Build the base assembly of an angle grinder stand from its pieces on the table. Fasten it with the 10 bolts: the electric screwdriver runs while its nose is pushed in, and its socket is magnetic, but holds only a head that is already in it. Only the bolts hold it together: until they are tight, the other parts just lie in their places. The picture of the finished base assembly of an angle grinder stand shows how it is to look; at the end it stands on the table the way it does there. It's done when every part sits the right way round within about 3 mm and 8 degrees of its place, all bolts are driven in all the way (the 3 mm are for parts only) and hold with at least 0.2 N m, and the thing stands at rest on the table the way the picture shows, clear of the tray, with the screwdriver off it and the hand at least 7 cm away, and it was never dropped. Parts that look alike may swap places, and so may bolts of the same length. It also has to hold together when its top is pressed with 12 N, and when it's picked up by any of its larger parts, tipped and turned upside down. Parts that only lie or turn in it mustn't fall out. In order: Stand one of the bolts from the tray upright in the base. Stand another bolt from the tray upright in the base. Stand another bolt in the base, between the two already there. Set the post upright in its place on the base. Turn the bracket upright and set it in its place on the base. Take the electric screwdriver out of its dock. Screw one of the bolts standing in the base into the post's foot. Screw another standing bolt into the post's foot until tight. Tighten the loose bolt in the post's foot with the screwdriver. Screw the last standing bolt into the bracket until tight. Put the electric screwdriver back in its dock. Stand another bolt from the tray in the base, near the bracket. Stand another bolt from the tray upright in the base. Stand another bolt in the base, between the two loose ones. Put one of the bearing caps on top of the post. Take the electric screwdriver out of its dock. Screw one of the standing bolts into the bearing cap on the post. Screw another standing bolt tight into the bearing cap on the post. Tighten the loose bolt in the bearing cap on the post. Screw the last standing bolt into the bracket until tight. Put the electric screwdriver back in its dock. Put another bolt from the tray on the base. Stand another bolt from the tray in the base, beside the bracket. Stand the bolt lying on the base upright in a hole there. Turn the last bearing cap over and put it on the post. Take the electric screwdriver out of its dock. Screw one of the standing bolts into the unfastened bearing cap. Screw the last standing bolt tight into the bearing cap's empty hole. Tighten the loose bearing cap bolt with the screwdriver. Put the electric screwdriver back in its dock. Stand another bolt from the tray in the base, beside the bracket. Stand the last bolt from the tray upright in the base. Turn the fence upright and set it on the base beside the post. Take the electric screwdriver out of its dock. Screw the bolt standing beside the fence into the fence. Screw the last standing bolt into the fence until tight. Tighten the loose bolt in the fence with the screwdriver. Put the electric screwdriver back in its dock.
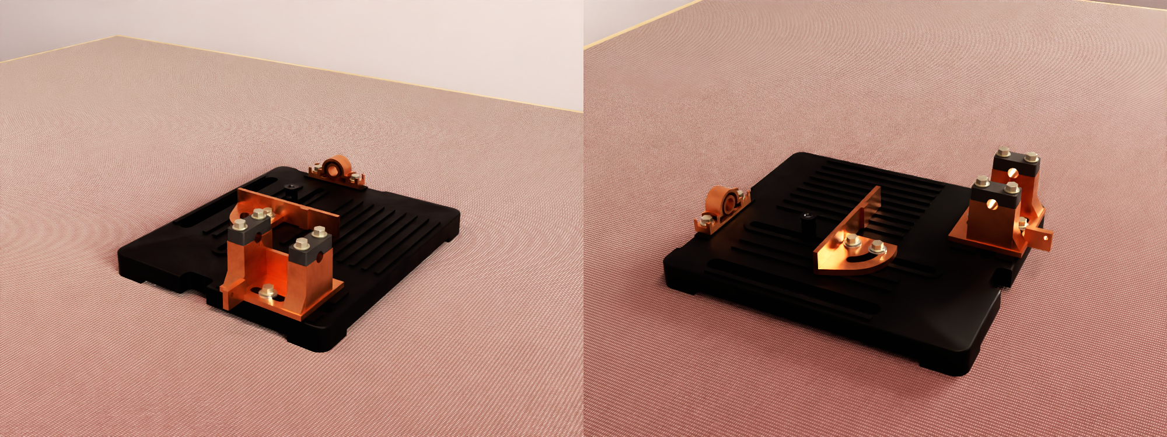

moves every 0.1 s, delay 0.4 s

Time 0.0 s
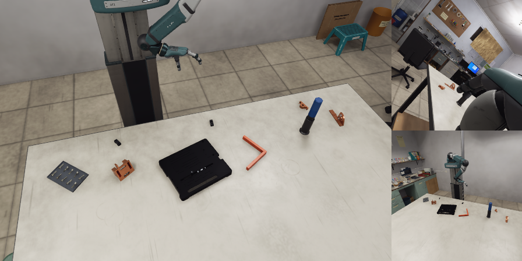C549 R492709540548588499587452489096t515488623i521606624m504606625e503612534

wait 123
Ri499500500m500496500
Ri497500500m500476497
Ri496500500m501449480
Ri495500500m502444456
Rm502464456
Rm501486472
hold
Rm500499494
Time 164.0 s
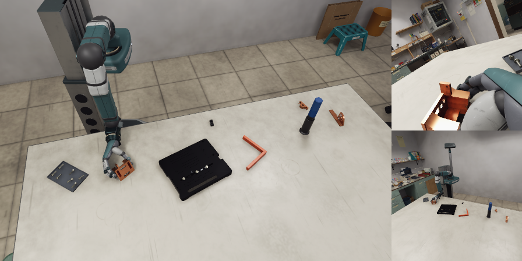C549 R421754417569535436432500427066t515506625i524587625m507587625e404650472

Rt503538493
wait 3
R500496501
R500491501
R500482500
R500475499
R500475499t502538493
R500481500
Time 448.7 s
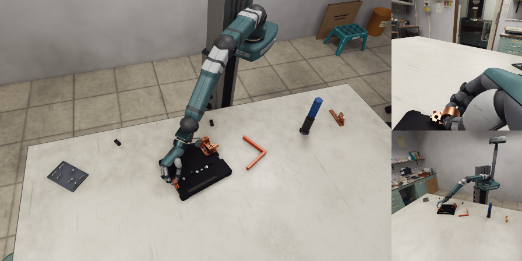C549 R478749400517579441409489460005t516539623i524558625m506559625e530664508

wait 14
Rt500505498i499497499m500496498
Rt500502500i500499500m500499500
Rt500499500i500501500m500501500
Rt500497500i500503500m500503500
Rt500495500i500505500m500505500
Rt499489500i500508500m500508500
Rt499488500i500505500m500506500
Rt499493500i500503500m500503500
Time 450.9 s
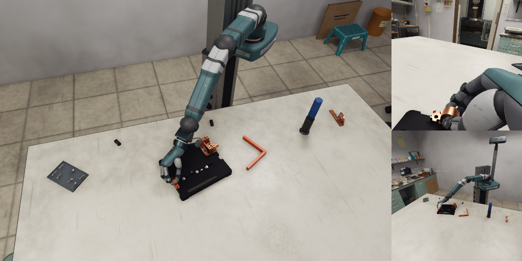C549 R478749400517579441409489460008t516537624i524560625m506560625e530664508

hold
Rt500500501
hold
hold
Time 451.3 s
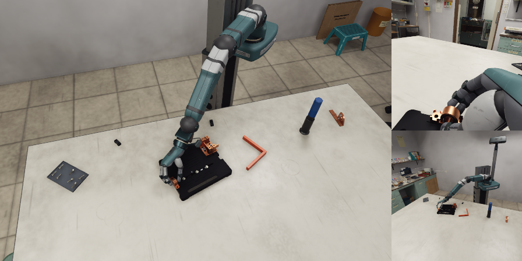C549 R478749400517579441409489460025t515527624i524566625m507567625e530664508

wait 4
R500499500
R500496500
R501492502
R502487507
R504484514
R505484521500501500500
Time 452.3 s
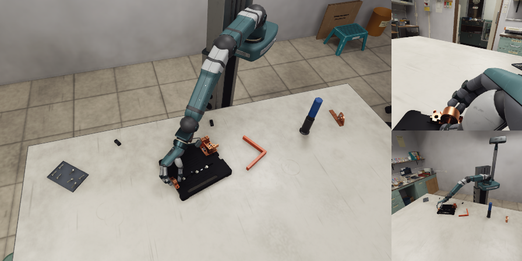C549 R478748400517579441409489460025t515527624i524567625m507567625e530663508

R506486523
R506490519
R505494512
hold
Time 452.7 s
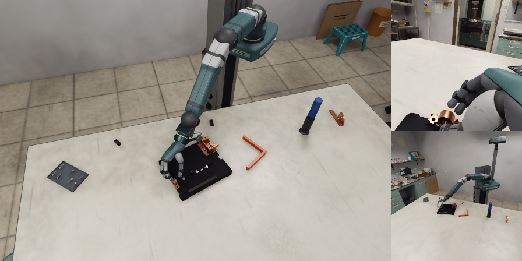C549 R479743405516579441409489460025t515527624i524567625m507567625e531652510

R501499501
hold
hold
R500500500
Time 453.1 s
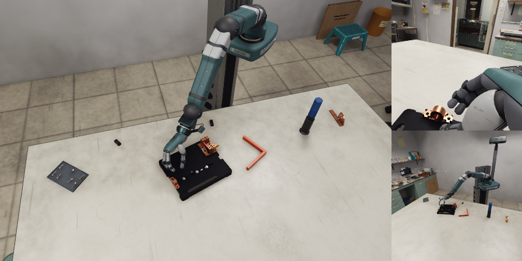C549 R481740411516579441409489461025t515527624i524567625m507567625e531645512

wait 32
Rt509503500i500502499
Rt533518495i500506494m500504498
Rt549537481i499508487m499511495
Rt543553465i499508484m499515488
Rt517555459i500510488m498513488
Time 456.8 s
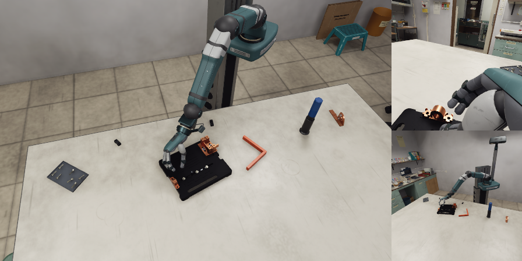C549 R481740410516579441409489461025t515527624i524567625m507567625e531645512

Rt504536470i500508494m499506492
Rt496519484i500505496m499504497
Rt497506495
hold
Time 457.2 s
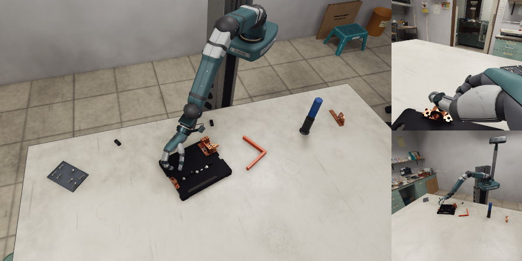C549 R481740410516579441409489461000t568568602i523574610m506578617e531645512

hold
hold
hold
hold
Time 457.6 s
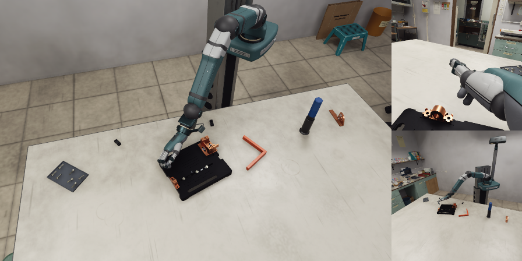C549 R481740410516579441409489461000t565595580i523580605m504584611e531645512

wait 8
B496500500
B484500500
B469500500
B462500500
B467500501
R502500499500500500500 B481500501
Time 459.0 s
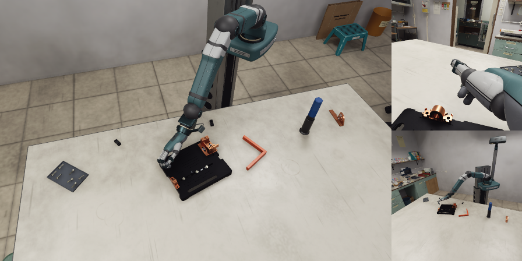C549 R479740411516579441409489461000t565595580i523580605m504584611e529645513

hold
hold
hold
hold
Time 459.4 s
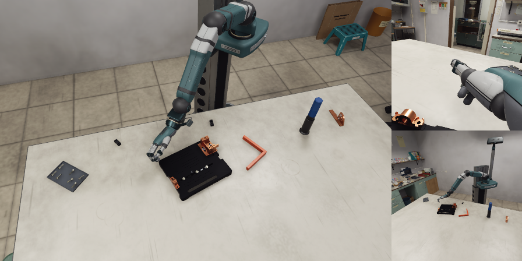C549 R468740419516579441409489461000t565595580i523580605m504584611e519645520

hold
hold
hold
hold
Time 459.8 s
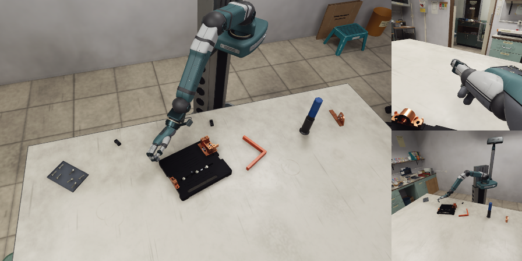C549 R469740419516579441409489461000t565595580i523580605m504584611e519645520

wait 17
R500498500
R500492500
R500484500
R500472500
R500463500
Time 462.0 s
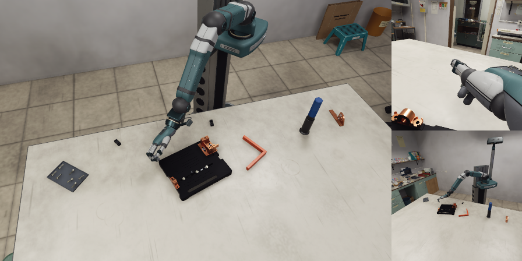C549 R469740419516579441409489461000t565595580i523580605m504584611e519645520

R500454499
R501449500
R501447501
R501446501
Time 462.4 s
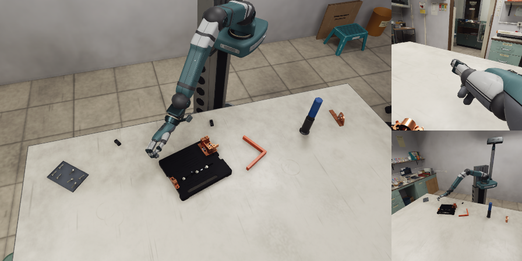C549 R468729419516579441409489461000t565595580i523580605m504584611e520637523

R502449501
R505452499501499501500
R512460496501496503500
R521470493502493505500
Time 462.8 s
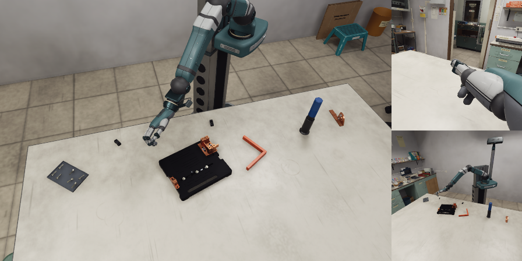C549 R469705419516579441409489461000t565595580i523580605m504584611e523625528

R532483492503490507500
R541492492503488509500
R547496492503486510500
R549497493503485510500
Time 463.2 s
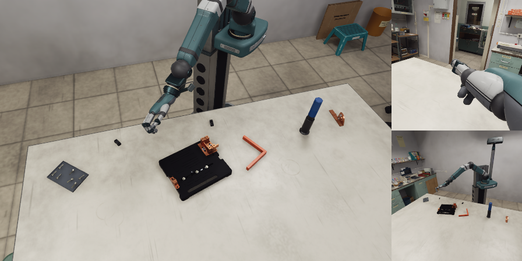C549 R473691418516580443411486456000t565595580i523580605m504584611e528616532

R550499493503485511500
R549500494503485511500
R549500495503485511500
R550500497503485511500
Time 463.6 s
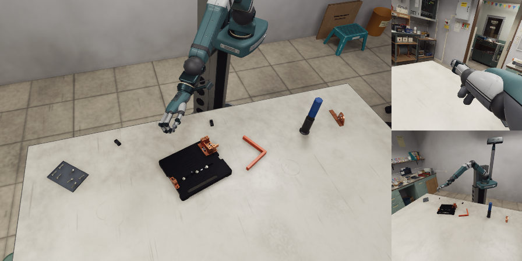C549 R493689415514586450426476438000t565595580i523580605m504584611e535612533

R550500500502486511500
R549501502502486511500
R548501502501486511500
R548502503501486511500
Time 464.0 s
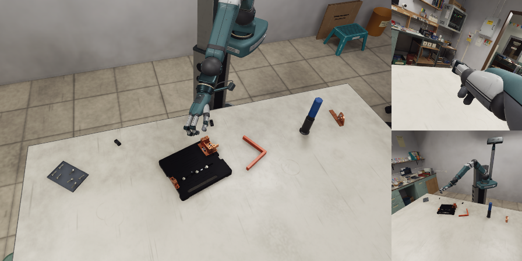C549 R513689414510589456445468423000t565595580i523580605m504584611e542609534

R548501504501486511500
R548499505501485512500
R547499507500485512500
R547499508500486511500
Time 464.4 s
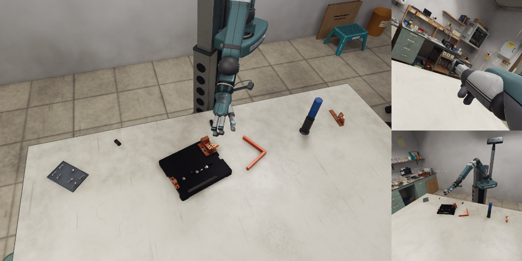C549 R531690415503591459468462413000t565595580i523580605m504584611e549606535

R545499510500486511500
R544499511499486512500
R544500512499486512500
R544501513499486511500
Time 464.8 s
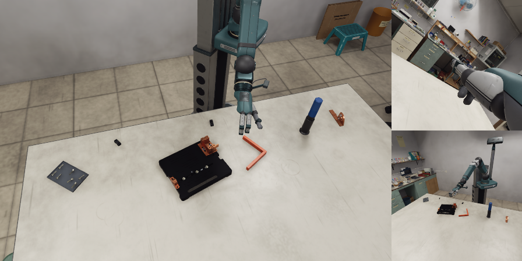C549 R547690417497591459490459409000t565595580i523580605m504584611e555603537

R543501514499486511500
R542501516498486512500
R542500517498486512500
R541499517497486511500
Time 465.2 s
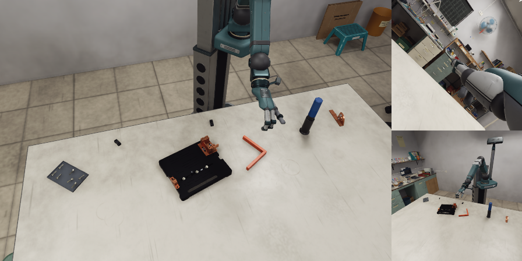C549 R565689422490589457515458410000t565595580i523580605m504584611e561600541

R541500518497486511500
R540500519497486511500
R539501521497486511500
R538501521496486511500
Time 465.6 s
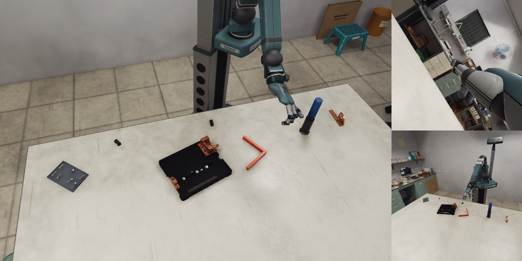C549 R581689429484586451540460417000t565595580i523580605m504584611e566598544

R536501522495486511500
R534500524495486511500
R533500526495487511500
R532501526495487511500
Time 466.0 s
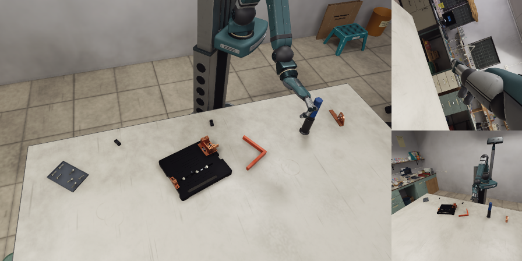C549 R596689436480580443561465429000t565595580i523580605m504584611e571596548

R532502526495487511500
R532502527494486511500
R531501527494486511500
R529501528494487510500
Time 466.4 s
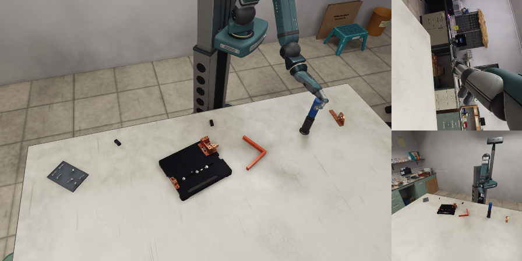C549 R609689446480572433579471445000t565595580i523580605m504584611e574594553

R528501528493487510500
R527501529493487510500
R526502530493487510500
R525503530492487509500
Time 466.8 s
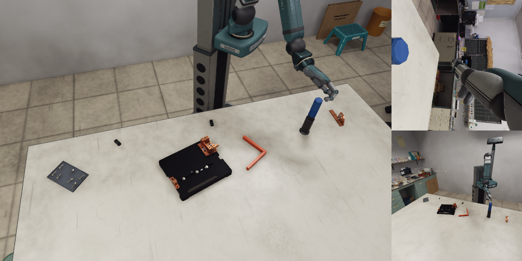C549 R622689457483563424591481464000t565595580i523580605m504584611e577593557

R522505528492488509500
R519510524494490508500
R515520518495492506500
R510532512497495503500
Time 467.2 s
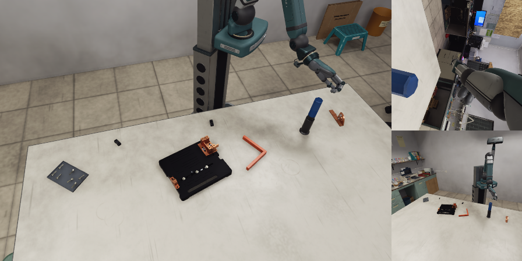C549 R632690468489552415598491483000t565595580i523580605m504584611e580592561

R505542506498497502500
R502547503
R502551502
R502550501
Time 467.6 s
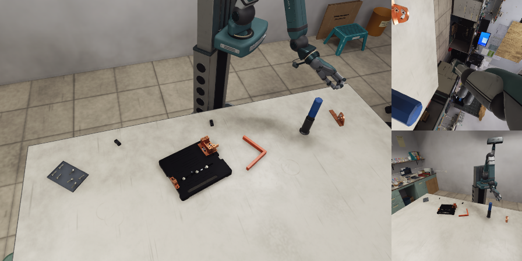C549 R639697476495544410600499495000t565595580i523580605m504584611e585594558

R501545500
R500537500
R500526501
R500516501
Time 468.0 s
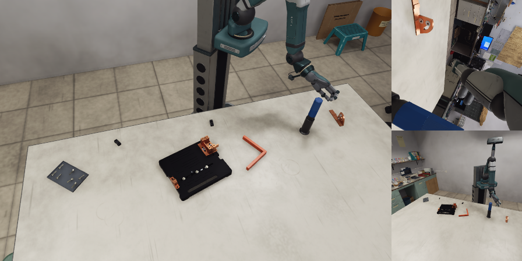C549 R639717476496544410600500496000t565595580i523580605m504584611e596607545

hold
hold
R500500500
hold
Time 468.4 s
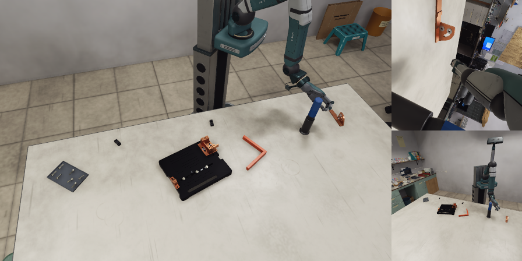C549 R639729476496543410600500496000t565595580i523580605m504584611e601616538

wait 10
R497500497500501500500
R494500493500502500500
R489501487500504500500
R484502483500505500500
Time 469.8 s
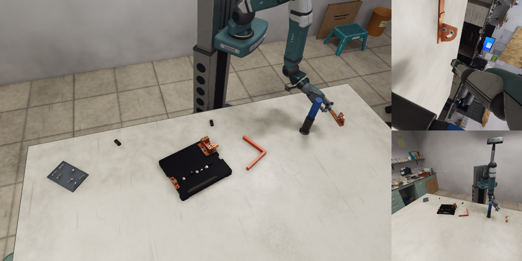C549 R639729476496544410600500496000t565595580i523580605m504584611e601616538

R483501481500505500500
R484500481500505500500
R487500484500504500500
R489500487500503500500
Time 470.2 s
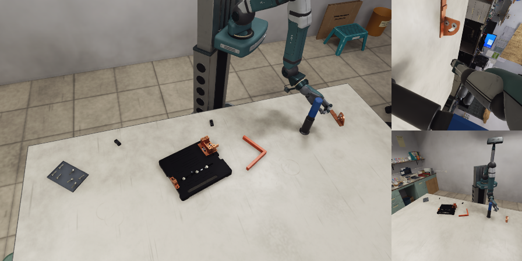C549 R635730472492544410600500491000t565595580i523580605m504584611e599617536

R493500491500502500500
R495500494500502500500
R497500497
hold
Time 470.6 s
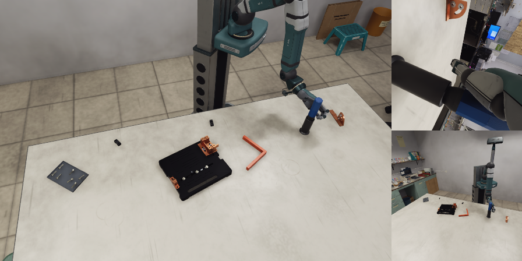C549 R629730465487544411599500485000t565595580i523580605m504584611e596618533

hold
hold
hold
hold
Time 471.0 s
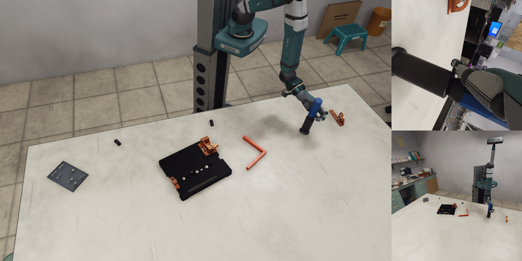C549 R628730464486544411599500484000t565595579i523580605m504584611e595618532

Rt499500501
Ri500488493m500486493
R500500500t500500501i500487493m500486492
Ri500487493m500486492
Ri500499500m501489490
Rm501490490
Rm500491489
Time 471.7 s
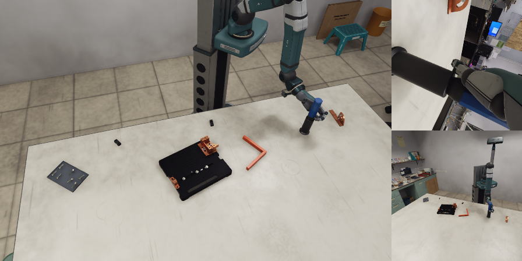C549 R628730464486544411599500484000t564596580i523570599m504572605e595618532

Rm500492489
Ri500497498m500499499
Ri500496497m501498498
Ri500495496m501497496
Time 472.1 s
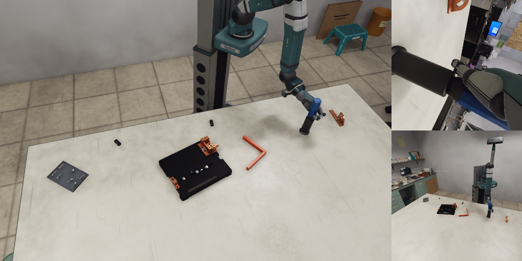C549 R628730463485544411599500484000t564596580i523570600m505561594e595618532

R500500501500500499500i499494495
Ri499493494m500496494
Ri500493494m500496493
Ri500493494
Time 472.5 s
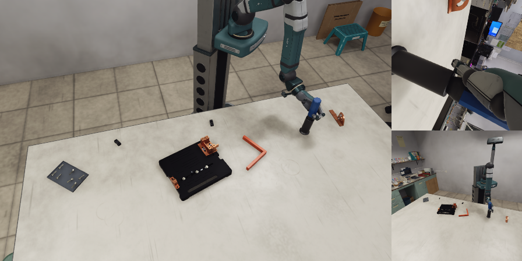C549 R628730463485544411599500484000t564596579i523568598m505559592e595618532

Rm500496494
R502501503
R503501502i500495494m500497494
R504501501i500495494m500497494
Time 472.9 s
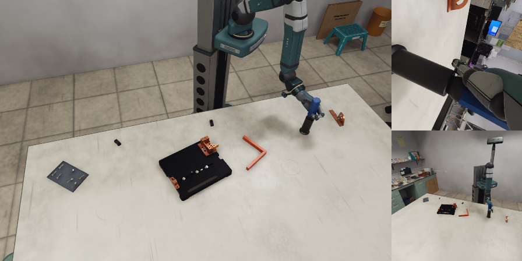C549 R628730463485544411599499483000t564597579i522563596m505555590e595618532

Rm500497494
R503501501i500495495m500497494
R503501501i501495495m500497493
R504500501500499500500i501495495
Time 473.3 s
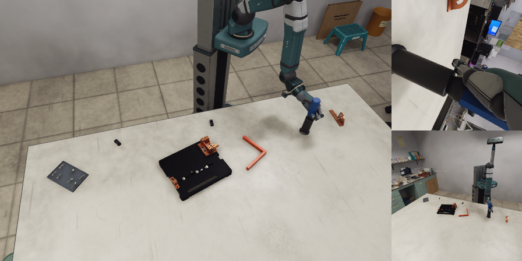C549 R628730462485544411599499483000t564597579i522561595m505554589e595618532

R504500501i500495495m500497493
R503500500i499495494m500497493
R503500500
R504500500i501495494m500497493
